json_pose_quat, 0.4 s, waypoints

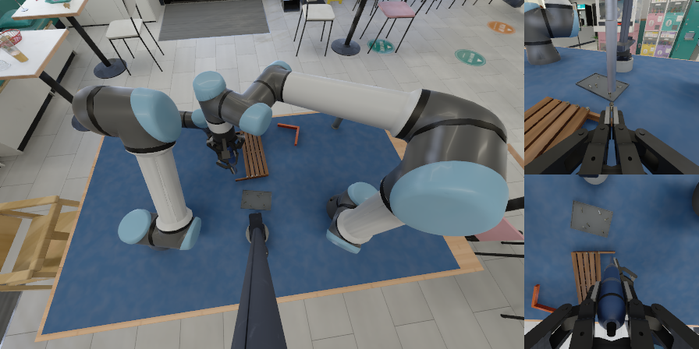R 281 69 281, 0 0 -100, -5 100 0, 30. L 315 83 64, -88 -37 -30, -38 92 0, 2. Camera -99 -8 843, 43 -6 -90, -13 -99 0
{"right": {"position": [0.281, 0.069, 0.281], "rotation": [0.001, 0.024, -1.000, 0.000], "gripper": 0.030}, "left": {"position": [0.315, 0.083, 0.064], "rotation": [0.581, 0.158, -0.790, 0.116], "gripper": 0.002}}

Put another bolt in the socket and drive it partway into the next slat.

{"right": {"rotation": [0.002, 0.024, -1.000, 0.000], "gripper": 0.000}, "left": {"position": [0.309, 0.080, 0.062], "rotation": [0.581, 0.159, -0.790, 0.116], "gripper": 0.000}}
